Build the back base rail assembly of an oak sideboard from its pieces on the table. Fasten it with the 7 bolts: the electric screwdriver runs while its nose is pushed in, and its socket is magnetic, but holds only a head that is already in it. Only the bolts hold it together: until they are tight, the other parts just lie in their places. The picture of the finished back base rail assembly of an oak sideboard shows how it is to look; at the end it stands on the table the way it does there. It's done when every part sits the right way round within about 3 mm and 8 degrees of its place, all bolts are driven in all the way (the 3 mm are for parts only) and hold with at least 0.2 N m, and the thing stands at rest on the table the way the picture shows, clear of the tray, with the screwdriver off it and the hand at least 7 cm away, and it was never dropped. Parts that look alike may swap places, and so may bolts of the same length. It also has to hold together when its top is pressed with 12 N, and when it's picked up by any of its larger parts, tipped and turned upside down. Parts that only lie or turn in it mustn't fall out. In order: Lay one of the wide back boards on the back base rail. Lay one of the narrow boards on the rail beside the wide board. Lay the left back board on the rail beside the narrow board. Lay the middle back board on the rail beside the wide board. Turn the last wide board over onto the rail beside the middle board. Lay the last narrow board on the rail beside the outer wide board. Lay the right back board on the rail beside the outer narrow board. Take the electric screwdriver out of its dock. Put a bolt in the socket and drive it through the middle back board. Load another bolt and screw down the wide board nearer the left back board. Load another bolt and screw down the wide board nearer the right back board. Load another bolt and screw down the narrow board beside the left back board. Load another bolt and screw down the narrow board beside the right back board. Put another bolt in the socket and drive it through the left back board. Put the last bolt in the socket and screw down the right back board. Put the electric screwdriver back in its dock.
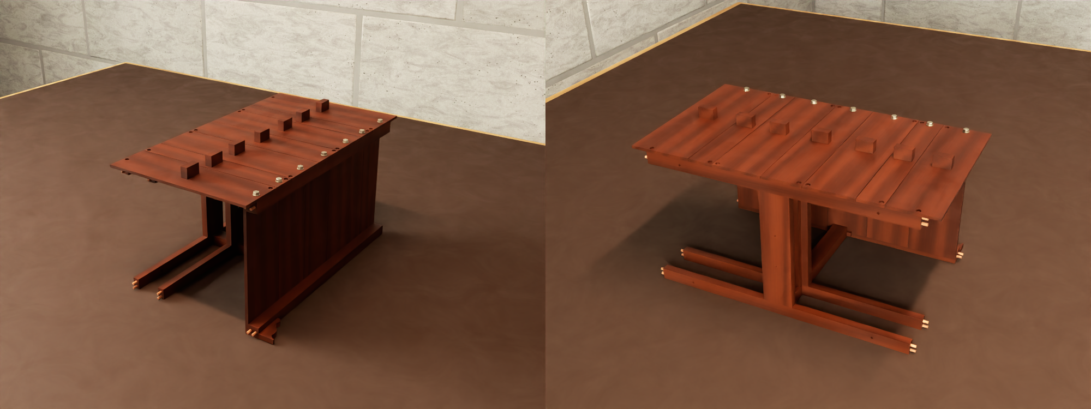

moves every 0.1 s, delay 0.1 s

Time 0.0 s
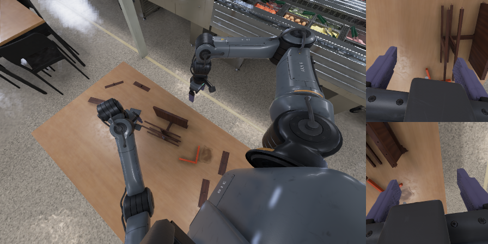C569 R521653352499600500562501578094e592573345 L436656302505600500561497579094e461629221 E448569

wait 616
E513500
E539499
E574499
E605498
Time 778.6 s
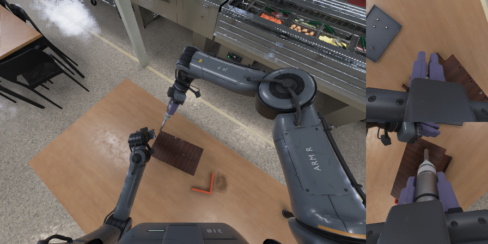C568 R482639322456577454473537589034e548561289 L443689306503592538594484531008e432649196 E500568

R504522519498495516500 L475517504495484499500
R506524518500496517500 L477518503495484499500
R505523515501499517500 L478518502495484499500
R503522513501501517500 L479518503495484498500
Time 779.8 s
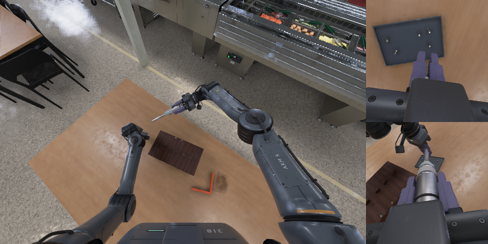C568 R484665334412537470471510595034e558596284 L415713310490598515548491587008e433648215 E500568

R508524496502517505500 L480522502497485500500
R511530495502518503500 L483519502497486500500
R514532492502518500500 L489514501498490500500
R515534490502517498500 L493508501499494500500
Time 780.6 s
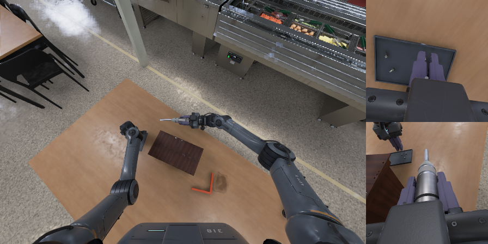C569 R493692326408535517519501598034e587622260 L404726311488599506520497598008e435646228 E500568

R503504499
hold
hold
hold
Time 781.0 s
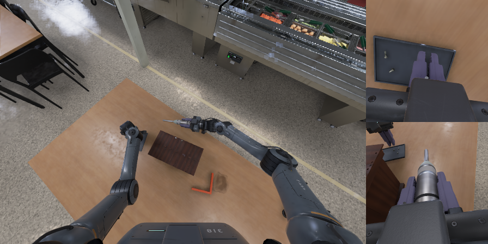C568 R495696324410537523525500597034e589624256 L404726311488599506520497598008e435646228 E500568

hold
R500499500
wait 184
L500502500
L500504500
L500507500
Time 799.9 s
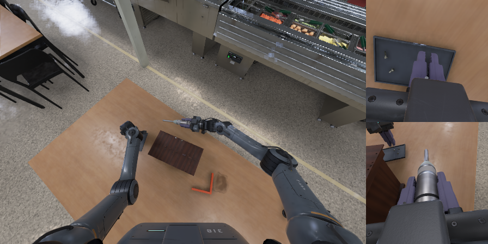C568 R495695324410537523525500597034e589624256 L404726311488599506520497598008e435646228 E500568

L500510500
L500511500
L500510500
L501507501
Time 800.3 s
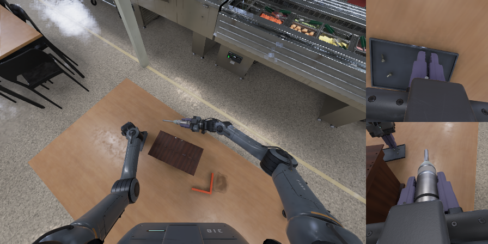C568 R495695324410537523525500597034e589624256 L404731311488599506520497598008e436645229 E500568

L501504501
hold
L500501500
L500501500500499500492
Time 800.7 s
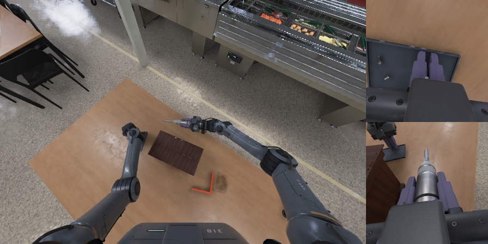C568 R495695324410537523525500597034e589624256 L404732311488599506520497598007e436645230 E500568

hold
L500501500500500500500
hold
hold
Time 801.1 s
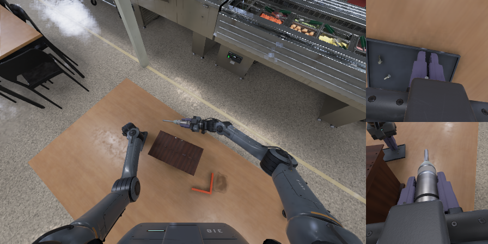C568 R495695324410537523525500597034e589624256 L404732311488599506519497598002e436645230 E500568

hold
hold
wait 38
L500499500
L500495500
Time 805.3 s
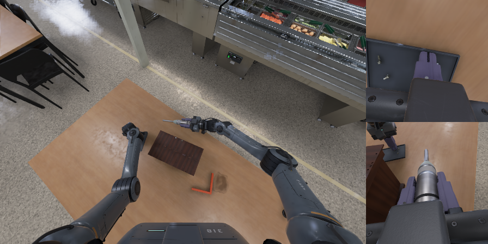C568 R495695324410537523525500597034e589624256 L404732311488599506519497598002e436645230 E500568

L500488501
L502481504
L510477509500500498500
L521479516500501497500
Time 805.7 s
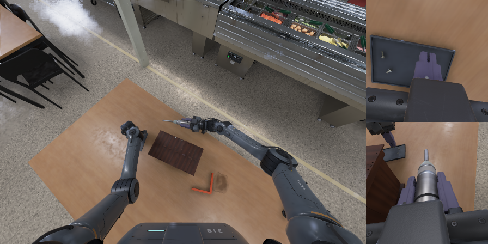C569 R495695324410537523525500597034e589624257 L405726312488599506519496598002e436645229 E500568

L531484523499501496500
L538489528499501495500
L540492530499501495500
L539493531499501496500
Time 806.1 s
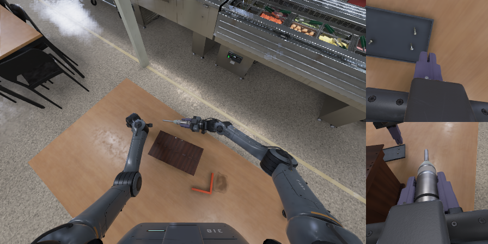C568 R495695324410537523525500597034e589624256 L421719324496600505521496598002e440641239 E500568

L538493531499502497500
L538492530500502497500
L537492526500502497500
L535492518
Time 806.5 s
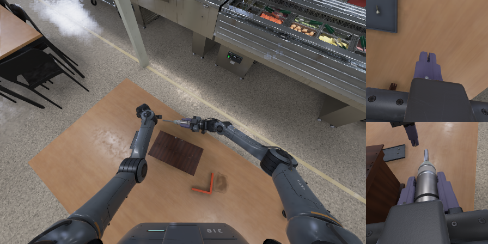C568 R495695324410537523525500597034e589624256 L436716336500600504523496597002e444635250 E500568

L531492511500501499500
L524494504
L516496500
L508498498
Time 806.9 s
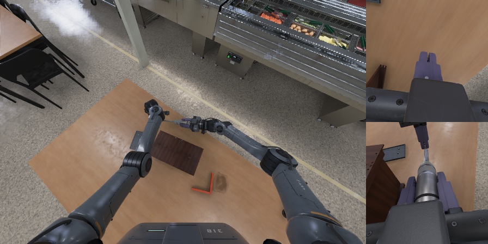C568 R495695324410537523525500597034e589624256 L448713340501600504524496597002e450630256 E500568

L503499499
hold
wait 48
R499500500
R497501501
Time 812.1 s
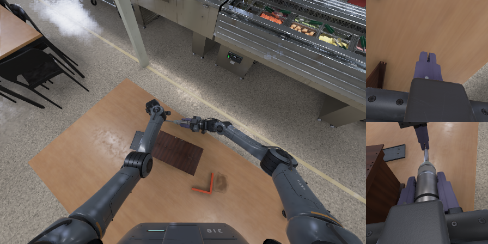C568 R495695324410537523525500597034e589624257 L450713339501600504524496597002e451630255 E500568

R494503501
R493503501
R493503500
R495502500
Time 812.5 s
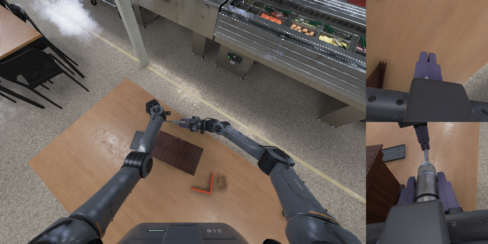C568 R493697325410537523525500597034e586625257 L450713339501600504524496597002e451630255 E500568

R497501501 L500499500
R498500502
R497499501
hold
